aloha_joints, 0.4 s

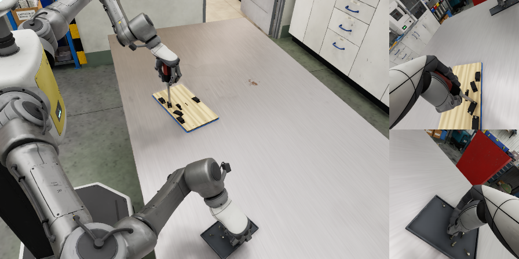R joints 38 80 -62 119 38 -85 121, 562 -493 5, 3 2 -100, 45 -89 0, 0, tips 19 45 122, 20 57 122, 7 48 70, -11 45 62. L joints 89 75 -95 140 55 -46 59, 527 145 151, -2 2 -100, -77 64 2, 20, tips 15 -30 133, 26 -64 135, 7 -67 134, -11 -46 60. Torso joints 608. Base. Camera 327 -848 794, 22 70 -67, 95 -30 0
[1.560, 1.310, -1.662, 2.438, 0.968, -0.811, 1.035, 0.19, 0.015, -0.030, 0.133, 0.026, -0.064, 0.135, 0.007, -0.067, 0.134, -0.011, -0.046, 0.060, 0.666, 1.402, -1.083, 2.077, 0.664, -1.487, 2.110, 0.00, 0.019, 0.045, 0.122, 0.020, 0.057, 0.122, 0.007, 0.048, 0.070, -0.011, 0.045, 0.062, 0.608, 0.000, 0.000, 0.000]

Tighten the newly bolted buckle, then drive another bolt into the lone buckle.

[1.567, 1.301, -1.660, 2.430, 0.978, -0.814, 1.034, 0.04, 0.005, -0.058, 0.123, 0.024, -0.053, 0.131, 0.006, -0.056, 0.130, -0.011, -0.045, 0.061, 0.663, 1.400, -1.084, 2.075, 0.662, -1.485, 2.110, 0.00, 0.017, 0.049, 0.120, 0.020, 0.054, 0.122, 0.007, 0.048, 0.070, -0.011, 0.044, 0.063, 0.608, 0.000, 0.000, 0.000]
